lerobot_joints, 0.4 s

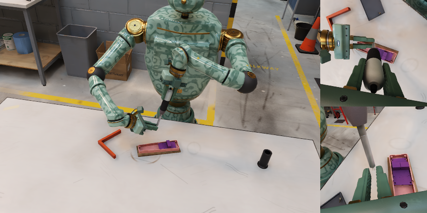R joints 61 35 -69 79 149 -91 -65, 434 -72 859, -44 76 -49, 86 50 1, 12. L joints 89 16 -71 115 118 -119 -22, 407 -23 1022, 14 -23 -96, -37 89 -26, 30. Torso joints 298. Base. Camera 1409 75 1739, -79 -10 -61, -16 99 5
{"right_j1.pos": 60.6, "right_j2.pos": 34.6, "right_j3.pos": -69.3, "right_j4.pos": 79.5, "right_j5.pos": 149.2, "right_j6.pos": -91.2, "right_j7.pos": -65.3, "right_grip.pos": 11, "left_j1.pos": 88.5, "left_j2.pos": 15.7, "left_j3.pos": -70.9, "left_j4.pos": 114.5, "left_j5.pos": 118.3, "left_j6.pos": -119.1, "left_j7.pos": -22.0, "left_grip.pos": 28, "t1.pos": 298.0, "forward.pos": 0.0, "left.pos": 0.0, "turn_left.pos": 0.0}

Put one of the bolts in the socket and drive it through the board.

{"right_j1.pos": 61.1, "right_j2.pos": 35.0, "right_j3.pos": -69.1, "right_j4.pos": 78.8, "right_j5.pos": 150.2, "right_j6.pos": -92.4, "right_j7.pos": -65.3, "right_grip.pos": 11, "left_j1.pos": 88.5, "left_j2.pos": 15.7, "left_j3.pos": -70.9, "left_j4.pos": 114.7, "left_j5.pos": 118.3, "left_j6.pos": -119.0, "left_j7.pos": -21.9, "left_grip.pos": 0, "t1.pos": 298.1, "forward.pos": 0.0, "left.pos": 0.1, "turn_left.pos": 0.0}
